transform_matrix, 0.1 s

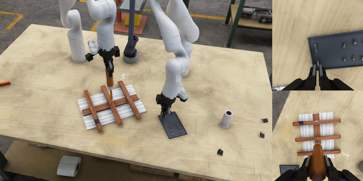R 413 -4 248, 1 1 -100, -86 -50 -1, 30. L 437 274 43, 3 -11 -99, 92 38 -2, 5. Camera 1254 307 1014, -69 -15 -71, -21 98 0
right matrix: 0.504 -0.863 0.006 0.413 -0.863 -0.504 0.006 -0.004 -0.002 -0.008 -1.000 0.248; gripper: 0.030
left matrix: -0.380 0.925 0.025 0.437 0.919 0.380 -0.109 0.274 -0.111 -0.018 -0.994 0.043; gripper: 0.005

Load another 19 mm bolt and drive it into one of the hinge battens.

right matrix: 0.504 -0.864 0.007 0.413 -0.864 -0.504 0.006 -0.004 -0.002 -0.009 -1.000 0.246; gripper: 0.000
left matrix: -0.277 0.960 0.040 0.436 0.935 0.279 -0.220 0.276 -0.223 -0.023 -0.975 0.042; gripper: 0.008
